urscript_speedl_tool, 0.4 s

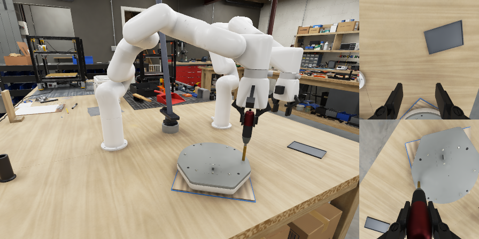R 257 234 662, 0 100 -1, -92 0 39, 33. L 499 265 893, 1 100 0, 44 0 -90, 60. Camera 456, 1 34 94, 100 -2 0

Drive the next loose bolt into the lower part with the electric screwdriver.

speedl(in_tool([0.001, 0.006, 0.017, -0.01, 0.00, 0.00]), a=5) # right
rq_move(255) # right
speedl(in_tool([0.000, 0.000, 0.000, 0.00, 0.00, 0.00]), a=5) # left
rq_move(82) # left
